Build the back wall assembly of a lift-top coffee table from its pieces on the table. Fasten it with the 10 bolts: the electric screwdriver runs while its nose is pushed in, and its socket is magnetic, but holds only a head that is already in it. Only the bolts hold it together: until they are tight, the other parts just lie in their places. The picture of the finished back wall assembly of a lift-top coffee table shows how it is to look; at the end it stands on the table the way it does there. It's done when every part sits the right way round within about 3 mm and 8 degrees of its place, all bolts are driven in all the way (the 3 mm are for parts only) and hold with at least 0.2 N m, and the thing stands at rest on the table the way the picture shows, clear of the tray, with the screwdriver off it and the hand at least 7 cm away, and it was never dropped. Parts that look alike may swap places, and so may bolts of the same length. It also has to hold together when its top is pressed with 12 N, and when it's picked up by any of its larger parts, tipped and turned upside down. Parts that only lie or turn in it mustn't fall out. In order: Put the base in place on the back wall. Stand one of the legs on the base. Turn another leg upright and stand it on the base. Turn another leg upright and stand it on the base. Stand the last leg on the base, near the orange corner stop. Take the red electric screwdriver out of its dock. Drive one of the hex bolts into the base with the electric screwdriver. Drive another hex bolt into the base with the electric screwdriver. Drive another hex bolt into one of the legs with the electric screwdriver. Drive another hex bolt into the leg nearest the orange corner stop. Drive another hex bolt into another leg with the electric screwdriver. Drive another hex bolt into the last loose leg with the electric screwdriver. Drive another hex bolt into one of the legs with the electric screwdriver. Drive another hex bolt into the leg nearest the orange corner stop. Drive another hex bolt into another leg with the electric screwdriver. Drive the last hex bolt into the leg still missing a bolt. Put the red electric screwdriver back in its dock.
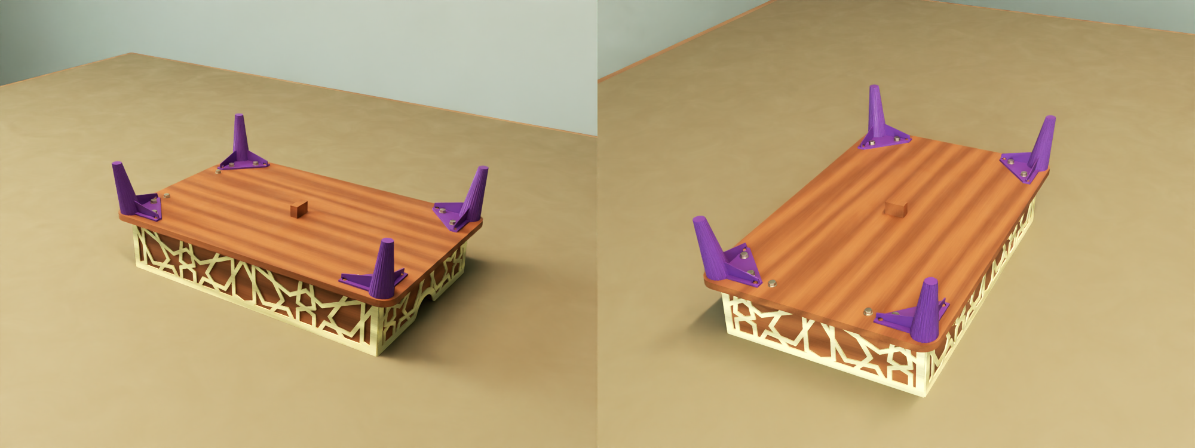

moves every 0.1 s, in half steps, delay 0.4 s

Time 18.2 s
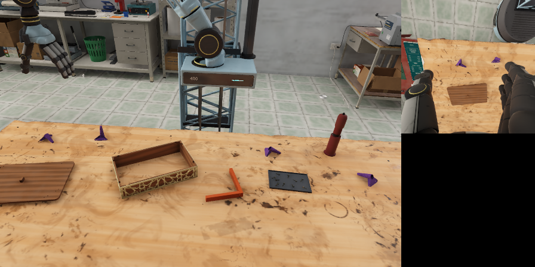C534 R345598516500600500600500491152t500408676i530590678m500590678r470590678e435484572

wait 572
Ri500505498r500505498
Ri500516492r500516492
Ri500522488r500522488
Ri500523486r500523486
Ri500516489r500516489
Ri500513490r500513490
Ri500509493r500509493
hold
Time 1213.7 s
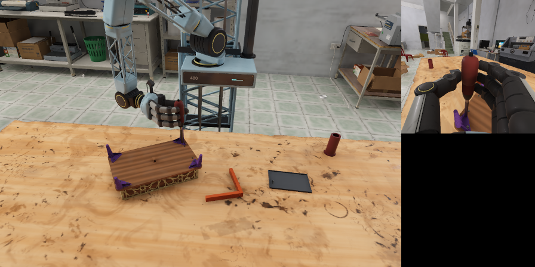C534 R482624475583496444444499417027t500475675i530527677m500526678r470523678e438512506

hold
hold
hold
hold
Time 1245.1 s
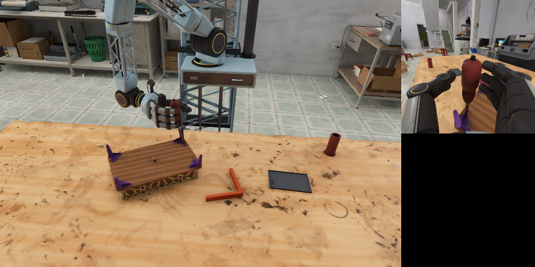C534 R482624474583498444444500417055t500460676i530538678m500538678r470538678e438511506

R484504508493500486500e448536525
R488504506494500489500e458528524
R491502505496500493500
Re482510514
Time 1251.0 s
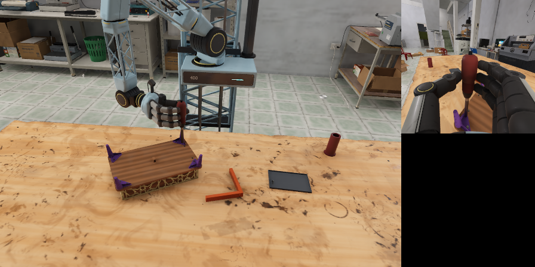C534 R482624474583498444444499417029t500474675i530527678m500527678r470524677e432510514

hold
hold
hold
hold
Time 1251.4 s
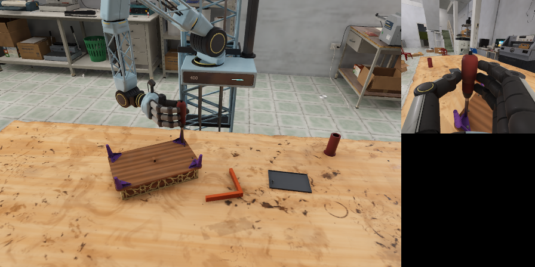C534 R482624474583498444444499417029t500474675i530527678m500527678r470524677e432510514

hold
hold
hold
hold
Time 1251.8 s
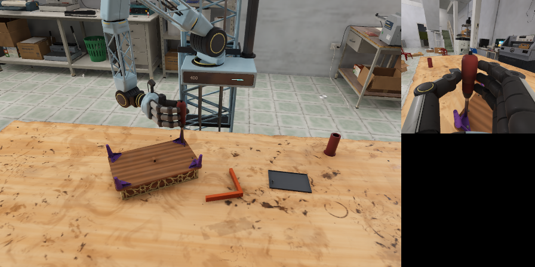C534 R482624474583498444444499417029t500474675i530527678m500527678r470524677e432510514

hold
hold
hold
hold
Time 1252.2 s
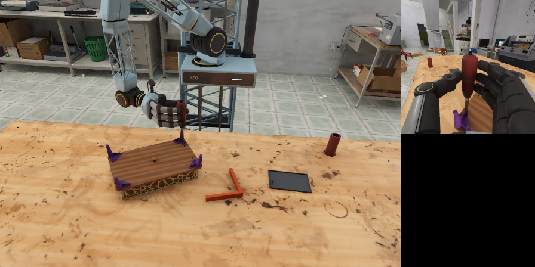C534 R482624474583498444444499417029t500474675i530527678m500527678r470524677e432510514

hold
hold
hold
hold
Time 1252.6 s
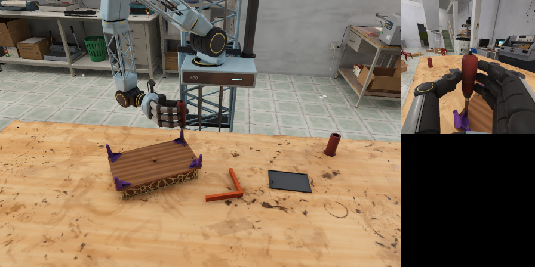C534 R482624474583498444444499417029t500474675i530527678m500527678r470524677e432510514

hold
Ri500487496
hold
hold
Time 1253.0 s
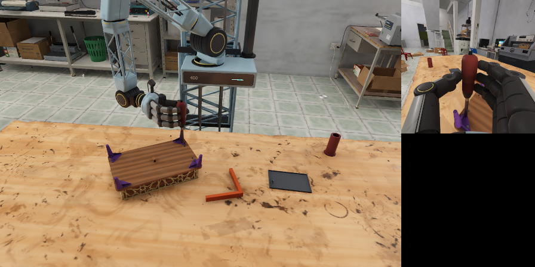C534 R482624474583498444444499417029t500474675i530527678m500527678r470524677e432510514

hold
hold
hold
hold
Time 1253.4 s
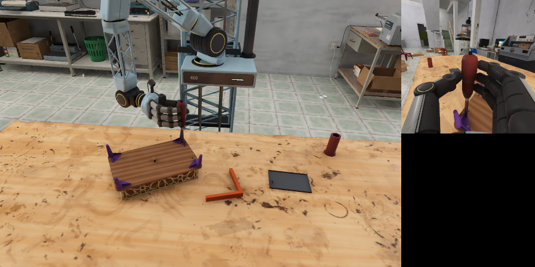C534 R482624474583498444444499417029t500474675i530527678m500527678r470524677e432510514

hold
hold
hold
hold
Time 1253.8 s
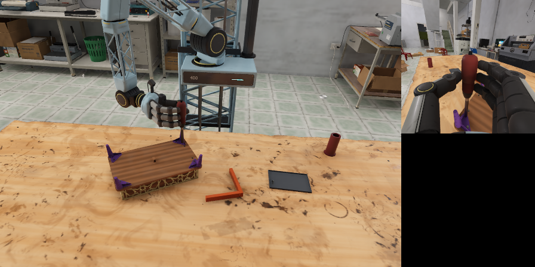C534 R482624474583498444444499417029t500474675i530527678m500527678r470524677e432510514

hold
hold
hold
hold
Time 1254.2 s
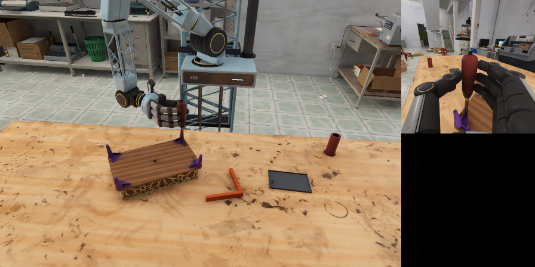C534 R482624474583498444444499417029t500474675i530527678m500527678r470524677e432510514

hold
hold
hold
hold
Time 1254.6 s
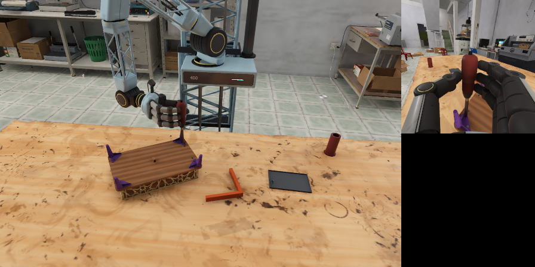C534 R482624474583498444444499417029t500474675i530527678m500527678r470524677e432510514

hold
hold
hold
hold
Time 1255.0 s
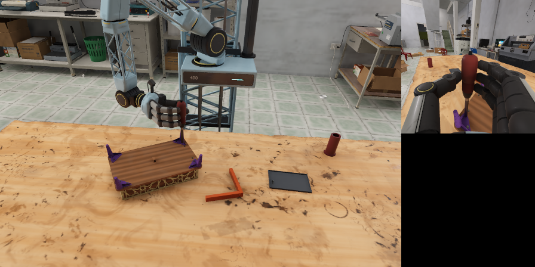C534 R482624474583498444444499417029t500474675i530527678m500527678r470524677e432510514

hold
hold
hold
R500500500
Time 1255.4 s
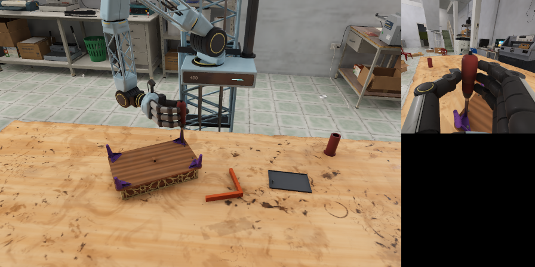C534 R482624474583498444444499417029t500474675i530527678m500527678r470524677e432510514

R500502500
Rt500517494
R500504500
R500506500
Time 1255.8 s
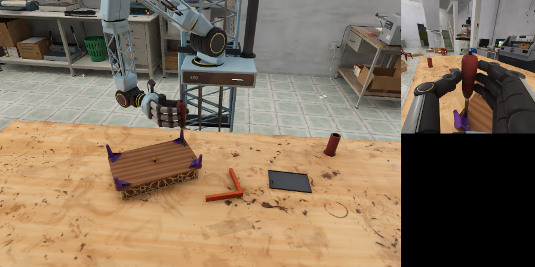C534 R482624474583498444444499417029t500474675i530527678m500527678r470524677e432510514

R500506500
R500506500
hold
R500504500
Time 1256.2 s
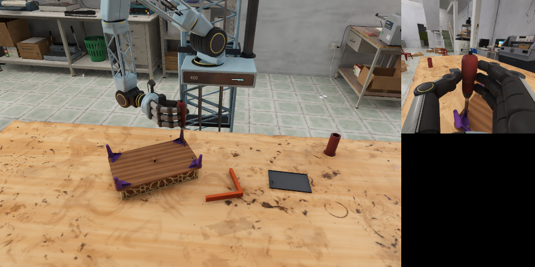C534 R482625475583498444444499417029t500474675i530527678m500527678r470524677e431510514

hold
hold
R500504500
hold
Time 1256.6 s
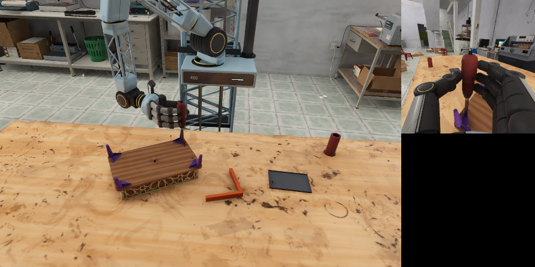C534 R482625475583498444444499417029t500474675i530527678m500527678r470524677e431511514

hold
hold
hold
hold
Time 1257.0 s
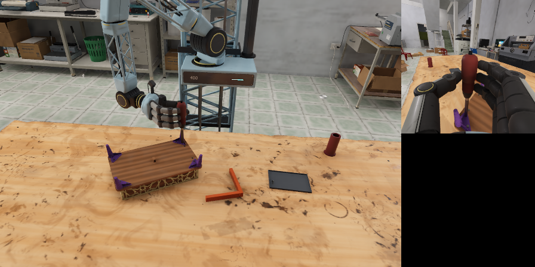C534 R482625475583498444444499417029t500474675i530527678m500527678r470524677e431511514

R500504500
hold
hold
R500504500
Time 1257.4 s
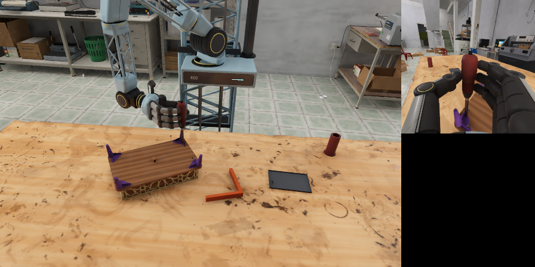C534 R482625475583498444444499417029t500474675i530527678m500527678r470524677e431511514

hold
Rm500487496
R499504498t500515495i500485495m500486495r500491497
hold
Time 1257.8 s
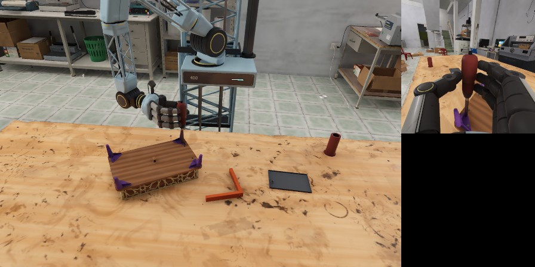C534 R482626475583498444444499417029t500475674i530528678m500527678r470524677e431511514

Rt500517494i500487496m500488496r500493498
R500504500
hold
hold
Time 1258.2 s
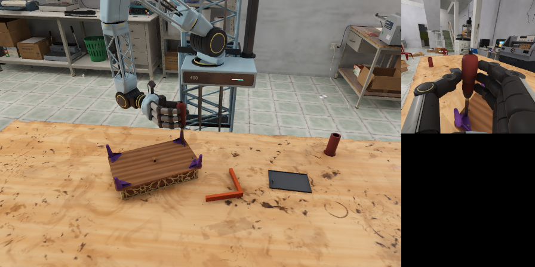C534 R482626475583498444444499417029t500474675i530527678m500527678r470524677e431512514

hold
hold
hold
hold
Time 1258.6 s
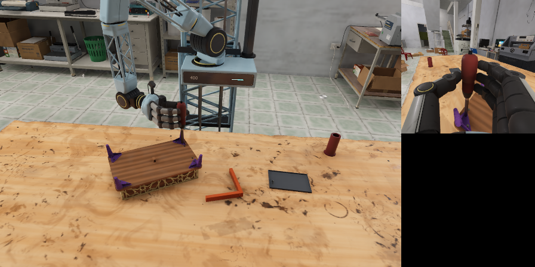C534 R482626475583498444444499417029t500474675i530527678m500527678r470524677e431512514

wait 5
R500500500
R499498498504500498500
R495498494508500494500
R490502485515500490500
R485504481520500487500
R485504476523500483500
R483506475525500483500
R482508474525500483500r500492498
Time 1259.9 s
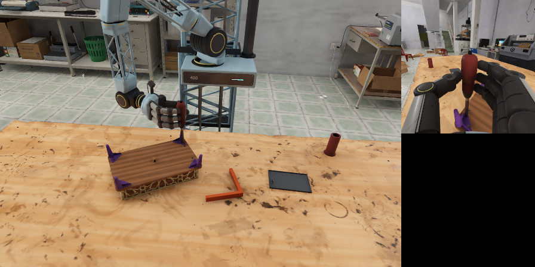C534 R482625474583498444444502417029t500474675i530527678m500527678r470524677e431511514

R482510474525500483500
R484510474524500485500
R486510478519500488500
R490508485513502491500
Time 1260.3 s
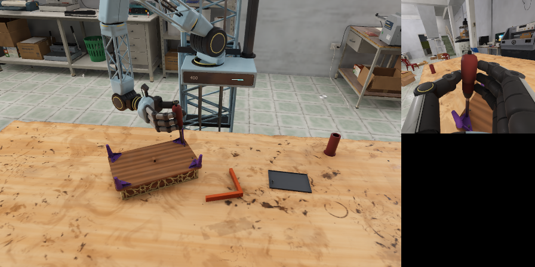C534 R479626470583497444445520419029t500474675i530526678m500527678r470524677e432512512

R494506492
R497502495r500493498
R498498496
R498492496
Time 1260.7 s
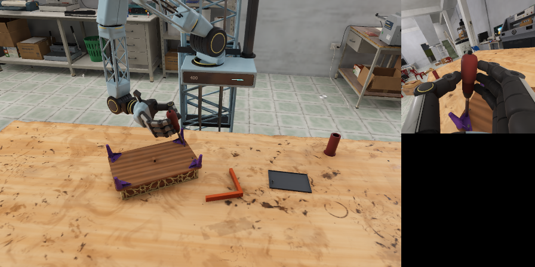C534 R475627464583497444449537423029t500474675i530526678m500526678r470524677e432514510

R497484495500500500500
R497480495e516484501
R496480493
R496482493
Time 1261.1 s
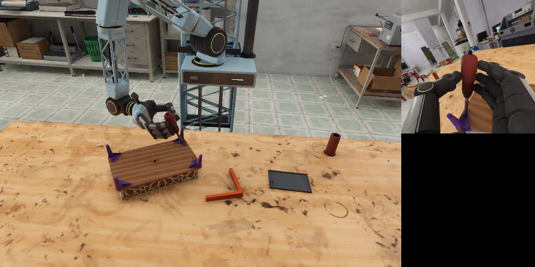C534 R474628463582497443449541424029t500474675i530527678m500526678r470523677e432515509

hold
R499494498
hold
hold
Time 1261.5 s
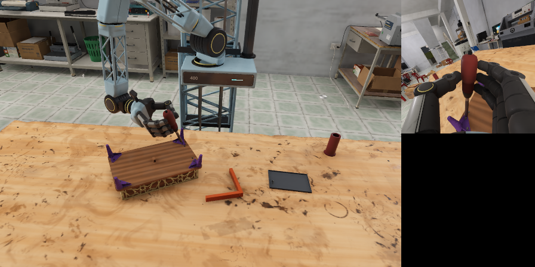C534 R473624462582498443449541424029t500474675i530526677m500526678r470524677e434512510

hold
hold
hold
hold
hold
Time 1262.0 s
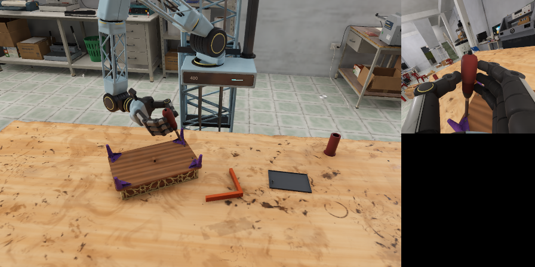C534 R473623461582497443449541424029t500474675i530526677m500526678r470524677e435511510

hold
hold
hold
hold
hold
hold
hold
hold
hold
hold
hold
hold
hold
hold
Rm500489497
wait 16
R500498500
R500492500
R500480500498500501500
R500464504496500505500
R501452515489500508500
R505446536477500517500
R508458554467500524500
R511486564462500527500
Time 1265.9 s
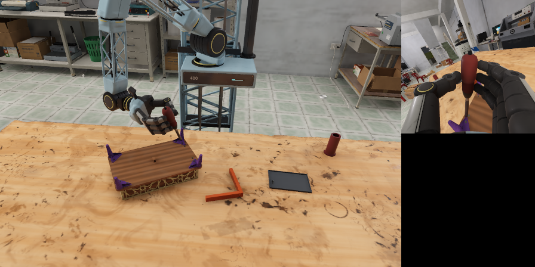C534 R473620461582497443449540424029t500474675i530526678m500526678r470524677e436509511

R514516561466500525500
R510536540475500517500
R505540522487500509500
R502532508
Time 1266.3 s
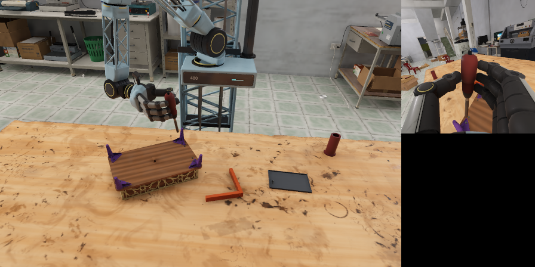C534 R474611469582499443444519419029t500474675i530526678m500526678r470524677e439500518

R499520503
hold
hold
hold
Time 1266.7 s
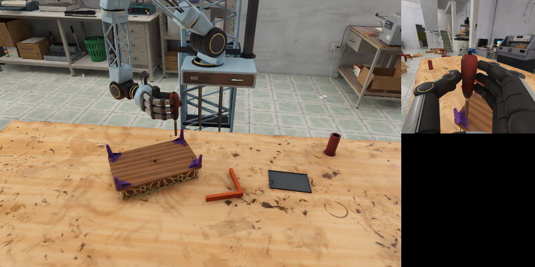C534 R476618477582499442442500418029t500474675i530526677m500526678r470524677e434503521

hold
hold
hold
hold
hold
